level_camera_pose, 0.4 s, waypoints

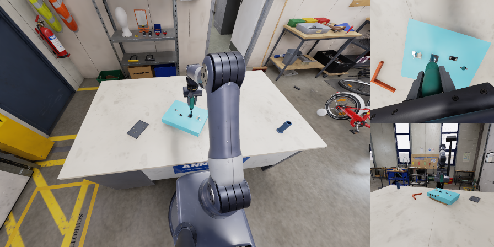R 43 579 587, 0 100 0, -99 0 -11, 31. Base. Head -6 54. Camera 801, 0 81 59, 100 0 0
R511645397500600500401500489031 B500500500 E500500

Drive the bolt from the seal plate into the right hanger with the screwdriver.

R511645396500600500401500489001
